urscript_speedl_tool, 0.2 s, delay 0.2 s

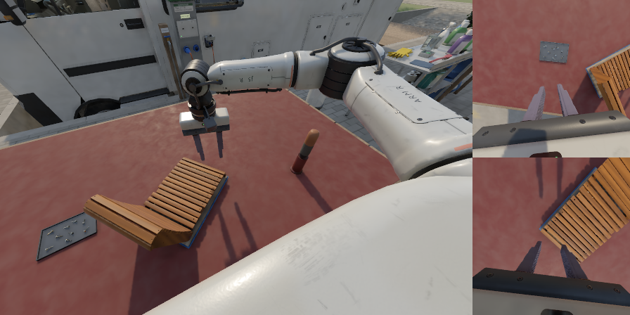R -86 416 362, 0 100 1, -98 0 -20, 51. L -469 276 45, 0 100 0, 71 0 71, 32. Base. Head -25 50. Camera 535, 0 77 64, 100 0 0

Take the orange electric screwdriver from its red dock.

speedl(in_tool([-0.014, -0.107, -0.060, 0.03, 0.00, 1.27]), a=5) # right
rq_move(145) # right
speedl(in_tool([0.000, 0.000, 0.000, 0.00, 0.00, 0.00]), a=5) # left
rq_move(189) # left
set_base([0.000, 0.000, 0.00])
set_head([0.00, 0.00])
